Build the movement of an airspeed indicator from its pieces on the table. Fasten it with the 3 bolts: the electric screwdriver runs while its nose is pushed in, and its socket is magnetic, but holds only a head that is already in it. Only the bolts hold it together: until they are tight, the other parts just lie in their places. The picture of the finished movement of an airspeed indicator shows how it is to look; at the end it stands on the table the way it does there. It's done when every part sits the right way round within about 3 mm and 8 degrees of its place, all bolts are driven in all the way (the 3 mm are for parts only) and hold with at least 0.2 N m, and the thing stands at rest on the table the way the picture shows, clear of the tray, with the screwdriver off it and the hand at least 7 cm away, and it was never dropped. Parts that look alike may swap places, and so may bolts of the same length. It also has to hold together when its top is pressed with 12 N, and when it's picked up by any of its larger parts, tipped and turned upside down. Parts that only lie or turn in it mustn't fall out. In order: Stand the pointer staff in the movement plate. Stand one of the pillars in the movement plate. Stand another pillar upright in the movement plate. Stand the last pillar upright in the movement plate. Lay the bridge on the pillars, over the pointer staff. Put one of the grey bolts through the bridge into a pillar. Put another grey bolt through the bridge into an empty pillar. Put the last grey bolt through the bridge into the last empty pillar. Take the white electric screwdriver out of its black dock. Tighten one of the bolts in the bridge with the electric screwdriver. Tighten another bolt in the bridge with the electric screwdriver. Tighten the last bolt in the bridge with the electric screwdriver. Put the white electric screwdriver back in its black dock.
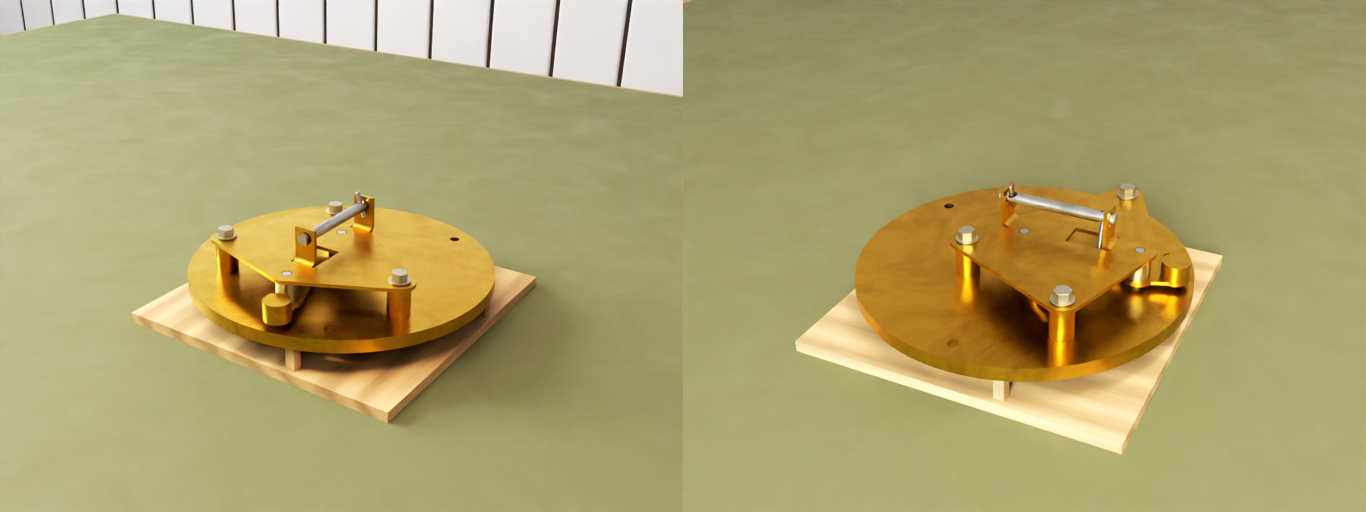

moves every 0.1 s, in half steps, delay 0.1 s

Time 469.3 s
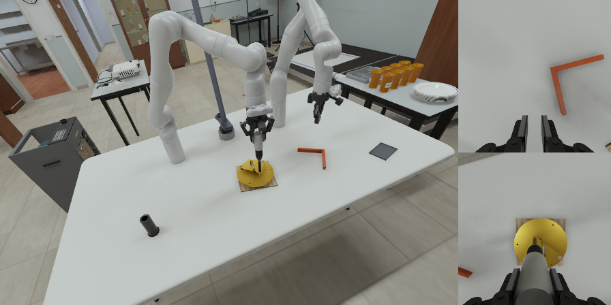C538 R512629427499600500401499488037e443524456 L590649479500600499449500414017e582515537

R500478500
R500464500
R491444496
R476440486
R455446475
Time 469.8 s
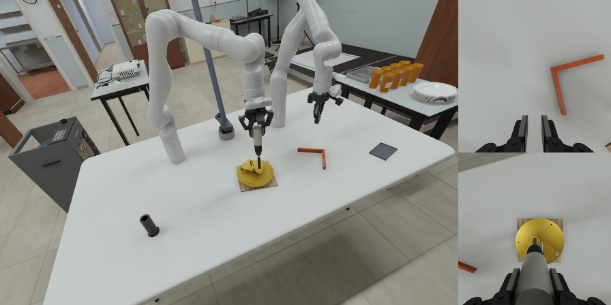C538 R511621426500600500401500488037e441522457 L590649479500600499449500414017e582515537

R438448465
R421456460
R410464453
R404474452
R400484452
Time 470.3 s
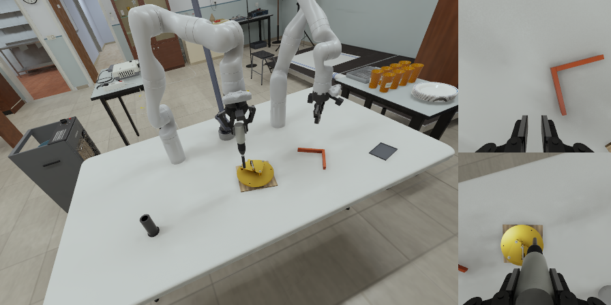C538 R492610416500600500401500488037e428517458 L590649479500600499449499414017e582515537

R401494454
R403498450
R403498450
R403494453
R401492454
